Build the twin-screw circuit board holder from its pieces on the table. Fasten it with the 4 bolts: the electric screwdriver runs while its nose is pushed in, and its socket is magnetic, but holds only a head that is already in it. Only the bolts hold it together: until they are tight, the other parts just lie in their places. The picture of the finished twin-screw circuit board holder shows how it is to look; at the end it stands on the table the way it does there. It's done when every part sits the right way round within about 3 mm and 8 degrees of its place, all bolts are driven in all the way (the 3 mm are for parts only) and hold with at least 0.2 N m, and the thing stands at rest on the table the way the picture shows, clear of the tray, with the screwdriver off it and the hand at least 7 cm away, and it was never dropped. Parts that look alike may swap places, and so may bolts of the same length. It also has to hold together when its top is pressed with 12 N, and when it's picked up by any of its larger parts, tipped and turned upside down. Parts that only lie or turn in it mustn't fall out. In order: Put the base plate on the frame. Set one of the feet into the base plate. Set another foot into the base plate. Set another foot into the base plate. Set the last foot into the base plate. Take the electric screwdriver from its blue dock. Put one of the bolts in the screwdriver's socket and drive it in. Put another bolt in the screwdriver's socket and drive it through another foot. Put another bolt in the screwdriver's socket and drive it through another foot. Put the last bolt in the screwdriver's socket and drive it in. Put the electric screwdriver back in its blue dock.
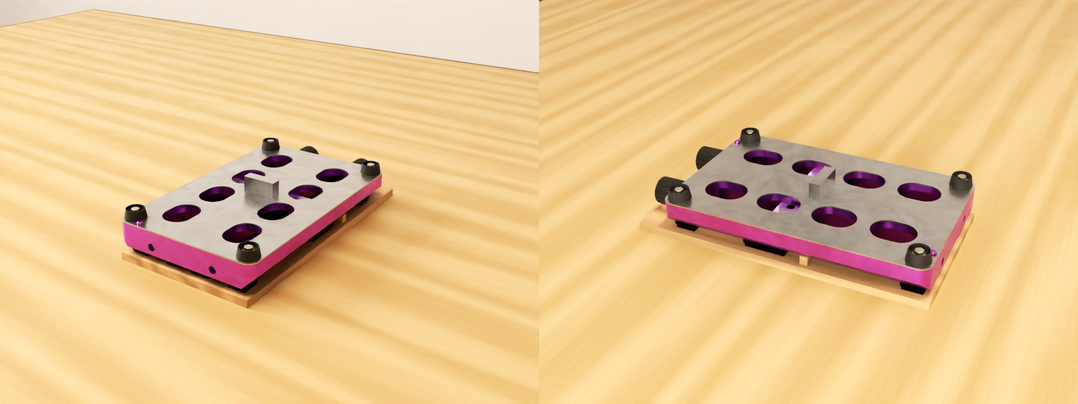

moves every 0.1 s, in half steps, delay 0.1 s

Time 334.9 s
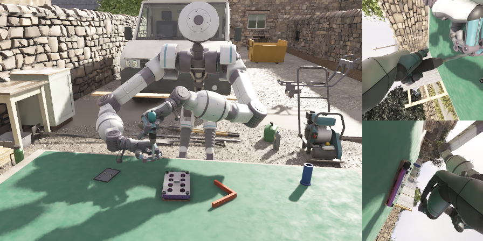C519 R470642526546507411589491545000t526550632i528566635m509555582e389620666 L472607510506541409600503508000t583381598i531459594m508460576e597612598

R500498500490500498500
hold
R500496500
L500502500
L499498502
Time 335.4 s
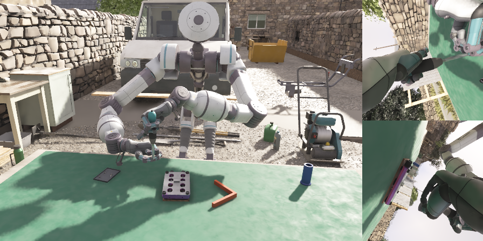C519 R470642525546501411589493546000t526551632i528566635m509555582e391623667 L472607510506541409600503508000t583381598i531459594m508460576e597612598

L501494503
L500492504
L499490502
L499492502
L499494502
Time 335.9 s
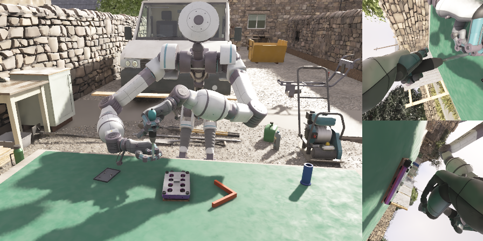C519 R470641525546501411589493546000t526551632i528565635m509555582e390623667 L472605510506541409600503508000t583381598i531459594m508460576e597612598

hold
hold
L500496500
hold
hold
Rt501502500
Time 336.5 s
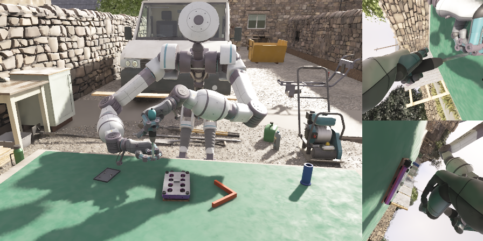C519 R470642525546501411589493546000t524551632i528565635m509555582e390623667 L472605510506540408600503508000t583381598i531459593m508460576e597612598

hold
L501496503
hold
hold
hold
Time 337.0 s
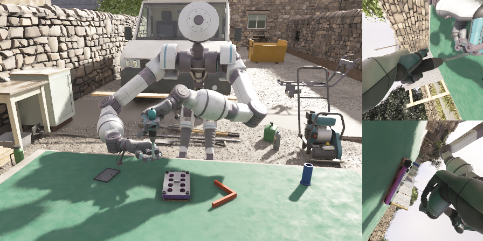C519 R470642525546501411589493546000t524552633i528565635m509555582e390623667 L472605510506540408600503508000t583381598i531459593m508460576e597612598

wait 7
Ri500498499
hold
hold
hold
L500498500
hold
Ri500497499
hold
Rt501502499
hold
hold
Li500500492
hold
hold
hold
hold
hold
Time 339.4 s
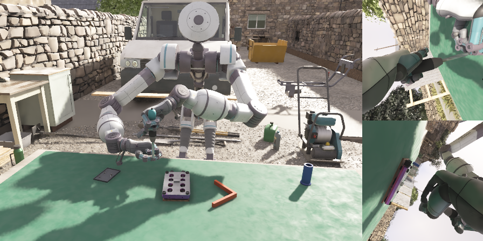C519 R470642525546501411589493546000t524552633i528565636m509555582e390623667 L472605510506540408600503508000t583381598i530459593m508460575e597612598

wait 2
Rt501501499i500499499
Rt500501500i500499500
Rt500499500i500501500
hold
Rt500498500i500502500
Rt500497500i499503500m500500502
Rt500493500i499506500m500500503
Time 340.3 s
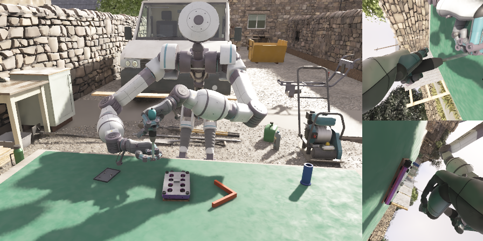C519 R470642525546501411589493546000t524550633i528566636m509555582e390623667 L472604510506540408600503508000t583381598i530459593m507460575e597612598

Rt500491500i499509499m500500506
Rt500490500i499510499m500500507
Rm500500506
hold
Rm500500502
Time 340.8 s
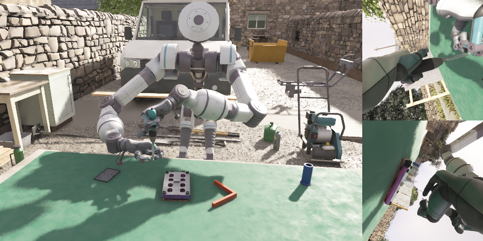C519 R470642525546501411589493546007t524539633i526578635m509554590e390623667 L472604510506540408600503508000t583381598i530459593m507460575e597612598

Rm500500502
hold
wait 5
Li501500492
hold
hold
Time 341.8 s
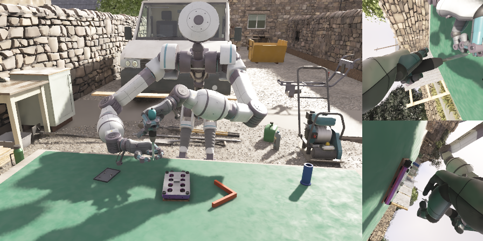C519 R470642525546501411589493546009t524537633i526579635m509554593e390623667 L472604510506540408600503508000t583381598i531460593m507460575e597612598

hold
hold
hold
hold
hold
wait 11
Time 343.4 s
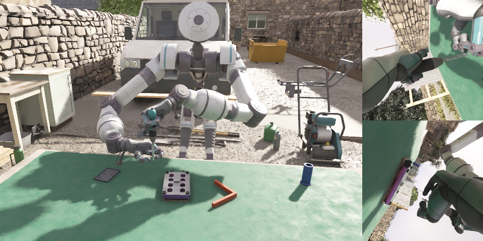C519 R470642525546501411589493546009t524537633i526579635m509554593e390623667 L472604510506540408600503508000t583381598i531460592m507460574e597612598

hold
hold
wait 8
R498500506t500497500i499503500
R491500514t500495500i499504500 L501496503
R483502523501502503500 L501492503
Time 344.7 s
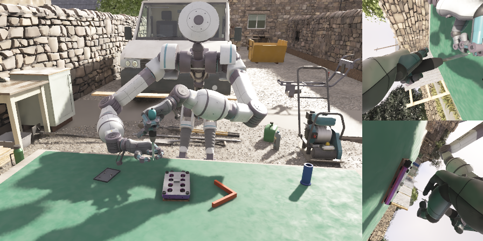C519 R470642526546501411589493546011t524536633i526581635m509554593e390623667 L472605510506540408600503508000t583381598i531460592m507460574e597612598

R474502529504506506500i500502500 L501488503
R471500532509510510500 L503488503
R470498529512514513500 L504486506
R470498527517516517500 L508488507
R471500526523518519500 L512490509
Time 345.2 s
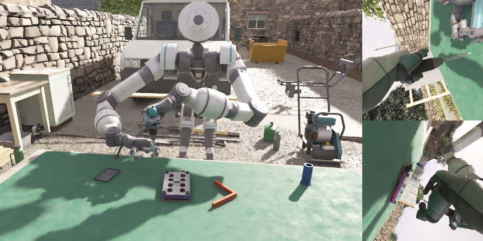C519 R463643533538510408592497538016t524533633i526584635m509554593e383617675 L473602511506540408600503508000t583381598i531460592m507460574e598611597

R471498521526520521500 L515498512
R473500520528520521500 L515500512
R472500517529520519500 L515506512
R471502515532518518500e472396483 L516508508
R470502512532514516500 L514510509
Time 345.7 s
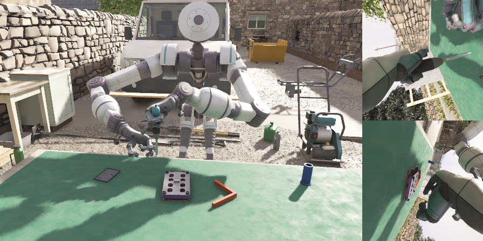C519 R456644537520533408597505523016t524533633i526584635m509554593e371595677 L476602513506540408600503508000t583381598i531460592m507460574e601611598

R470502512535512515500e488412474 L512510509
R466504511537512516500 L511512511503498499500
R463504507539510515500 L511512511
R460502504540506513500 L512510509
R460506509541502511500 L512514507
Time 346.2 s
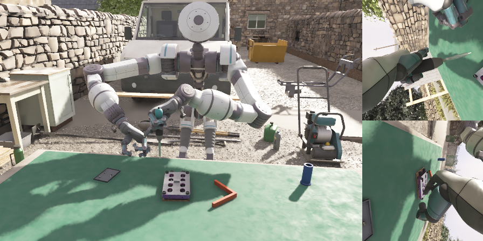C519 R446646541503562422598514515016t524533633i526584635m509554593e368574671 L479605516507540409600502508000t583381598i531460592m507460574e604614600

R460508509541498509500 L511516506
R459508506542494507500 L510514508
R459508502542490507500 L509514510
R461510502540484507500 L508514507
R463512501537480505500 L508516507
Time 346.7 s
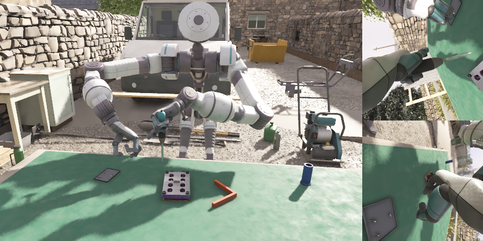C519 R435649543500585447596515524016t524533633i526584635m509554593e371569664 L482609517507540409600502508000t583381598i531460592m507460574e607616602

R465512502535478504500 L509516505
R466514500533474504500 L508516507
R468512501530472505500 L508516507
R470514501528470504500 L508516507
R471514502526468505500 L506516507e510504508
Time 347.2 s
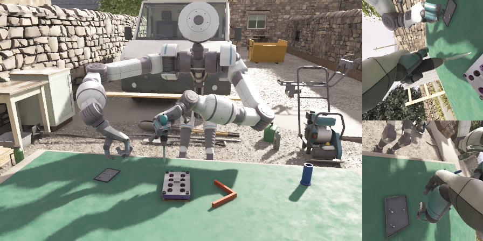C519 R426653545505596472588509547016t524533633i526584635m509554593e380569650 L484614519507540409600502509000t583381598i531460592m507460574e609619604

R471516502524466505500 L506518507
R471516502521464506500 L506518507
R473518505519464505500e560502437 L506520507
R473516503517462506500 L505514504
R475514503517462506500 L505514504
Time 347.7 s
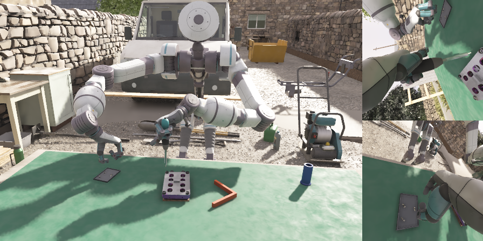C519 R418656547506599489572503569016t524533633i526584635m509554593e392570635 L485618520507540409600502509000t583381598i531460592m507460574e611621607

R477520504515466506500 L506518507
R480522503511470506500 L505514504
R480518503509474505500 L502510501
R485516505507480505500 L499506502
R490512505504488501500 L501504503
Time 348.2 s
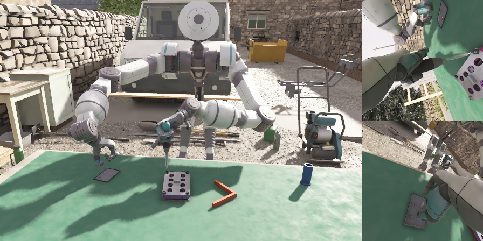C519 R410660548502600502549497587016t524533633i526584635m509554593e404572625 L487622521507540409600502509000t583381598i531460592m507460574e613623609

R495510502502494501500
hold
R502504501500498500500 L499498502
hold
hold
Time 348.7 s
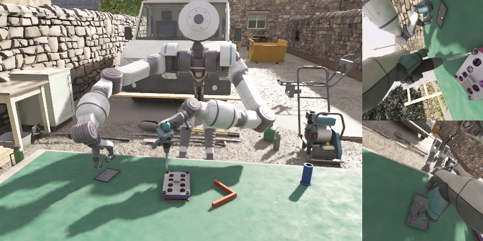C519 R409661548501600503546497589016t524533633i526584635m509554593e406573624 L487623521507540409600502509000t583381598i531460592m507460574e613623609

hold
hold
hold
hold
hold
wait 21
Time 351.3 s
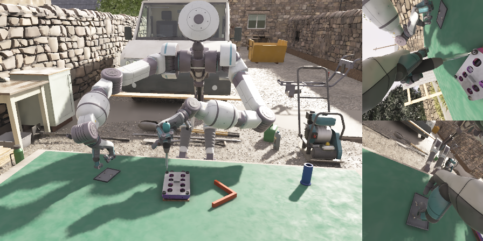C519 R409662548502600503546497589016t524533633i526584635m509554593e406574624 L487623521507540409600502509000t583381598i531460592m507460574e613623609

hold
hold
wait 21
L500500500
L500502500
L500506500
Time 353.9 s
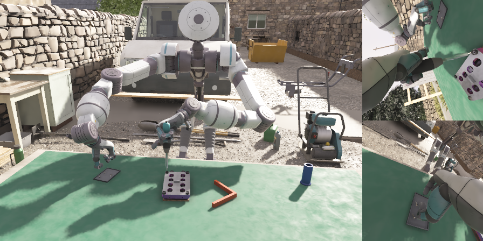C519 R409662548502600503546497589016t524533633i526584635m509554593e406574624 L487623521507540409600502509000t583381598i531460592m507460574e613623609

L500508500
L500508500
L500504500
L500502500
L500502500
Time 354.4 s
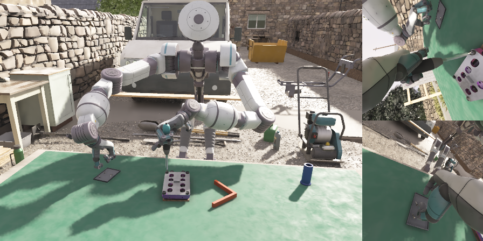C519 R409662548502600503546497589016t524533633i526584635m509554593e406574624 L487625521507540409600502509000t583381598i531460592m507460574e613624610

L500502500
L500502500
hold
L501502503
hold
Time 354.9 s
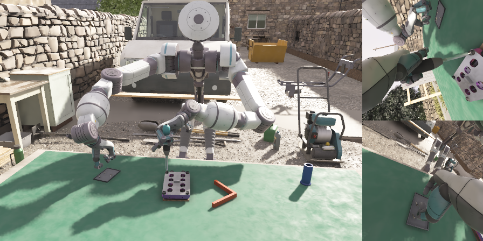C519 R409662548502600503546497589016t524533633i526584635m509554593e406574624 L487626520507540409600502509000t583381598i531460592m507460574e613625610

L501502503
L500498500
hold
hold
Li500500492
